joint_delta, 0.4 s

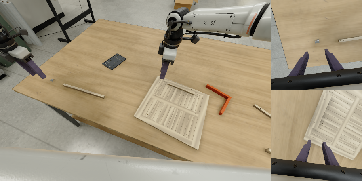R joints 99 15 -115 66 -71 73 -35, 564 -108 102, 0 1 -100, -99 16 0, 41. L joints 97 54 -122 45 -68 75 -29, 525 566 84, 0 0 -100, -27 -96 0, 60. Torso joints 335. Base. Head 4 55. Camera 142 5 533, 57 4 -82, 7 -100 0

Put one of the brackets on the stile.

R503518498515498496505500 L474436517435515510479500 B498500517 E499500
